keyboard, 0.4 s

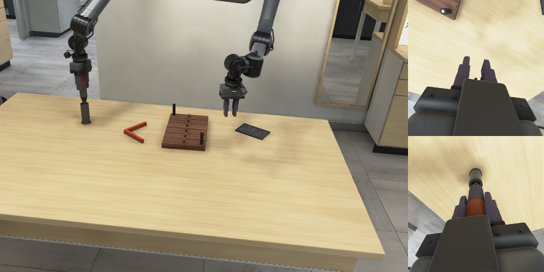R -526 703 1708, 0 100 0, -40 0 -92, 34. L 147 686 1462, 0 100 1, 98 0 21, 26. Base. Camera 893, 3 48 88, 100 -6 0

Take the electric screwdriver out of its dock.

R> r58 w1 x34
